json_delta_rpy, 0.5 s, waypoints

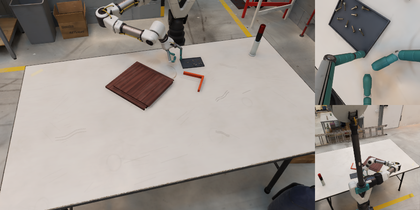R 431 -123 768, 2 52 -85, -2 -85 -52, 17, tips 0 -12 202, 13 8 146, -14 8 146. Base. Camera 1638 -593 1783, -63 17 -76, 25 97 1

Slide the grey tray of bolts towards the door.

{"arm": {"position": {"x": -30.3, "y": -46.9, "z": -7.3}, "rotation": {"roll": -1.3, "pitch": 1.2, "yaw": 0.1}, "grip": 0.10, "thumb": {"thumb_x": 0.0, "thumb_y": 26.4, "thumb_z": -10.0}, "index": {"index_x": 0.1, "index_y": 0.0, "index_z": -0.1}, "middle": {"middle_x": -0.1, "middle_y": 0.0, "middle_z": -0.1}}, "base": {"forward": 0.0, "left": -0.7, "turn_left": 0.0}}
